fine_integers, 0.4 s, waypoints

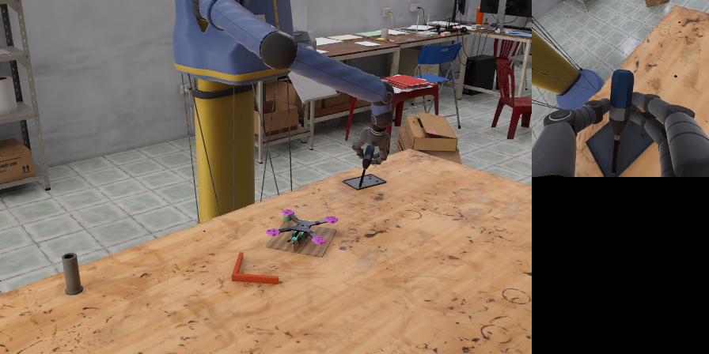R 641 97 92, -46 39 -80, 81 55 -19, 28, tips 0 -26 176, 15 25 178, -15 24 177. Base. Camera 1926 -1694 893, -67 64 -38, 69 72 0
64094,9704,9211,-12418,-21803,-1527,2757,0,-2601,17645,1517,2457,17754,-1517,2354,17743,0,0,0

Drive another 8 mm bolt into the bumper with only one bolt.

64371,8213,9044,-12519,-21896,-1409,1290,0,-357,16817,1517,514,17044,-1517,496,17059,-1,4,4
